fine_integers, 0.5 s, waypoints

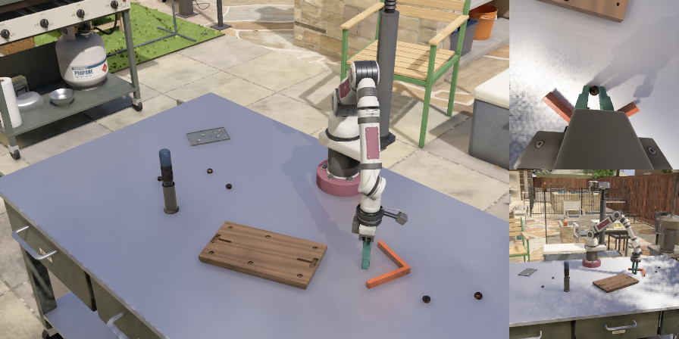R 274 306 12, 0 0 -100, -87 -50 0, 18. Camera 1370 1070 1114, -58 -63 -52, -72 69 -3
27404,30601,1209,27155,-15734,-29,1838

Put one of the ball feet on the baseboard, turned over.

28211,28593,4546,27132,-15741,4,23
